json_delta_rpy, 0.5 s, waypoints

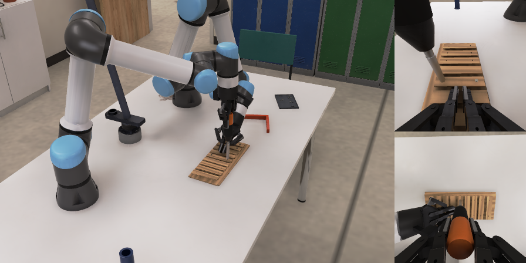R 462 11 199, 3 0 -100, -2 -100 0, 33. L 428 54 40, -2 -77 -64, -100 2 0, 8. Camera 1014 -1300 1013, -40 76 -52, 89 45 -2

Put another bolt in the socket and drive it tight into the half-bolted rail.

{"right": {"position": {"x": 3.5, "y": -0.7, "z": -0.8}, "rotation": {"roll": 0.0, "pitch": 0.2, "yaw": 0.0}, "grip": 0.17}, "left": {"position": {"x": 0.0, "y": -0.1, "z": -6.9}, "rotation": {"roll": 0.8, "pitch": 0.1, "yaw": 0.1}, "grip": 0.11}}
